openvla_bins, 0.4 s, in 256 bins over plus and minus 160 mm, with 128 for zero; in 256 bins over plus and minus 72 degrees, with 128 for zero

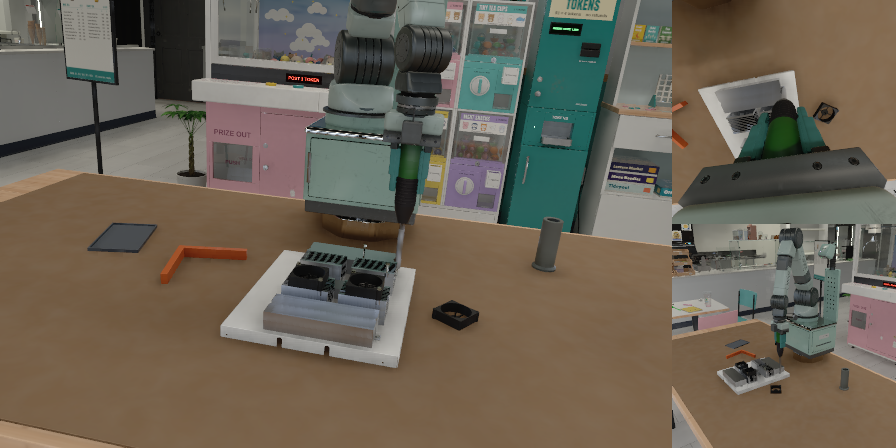R 123 -69 943, -7 94 33, 97 13 -18, 37. Camera 428, 7 -94 -33

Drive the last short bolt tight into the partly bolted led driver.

127 131 128 128 128 128 1
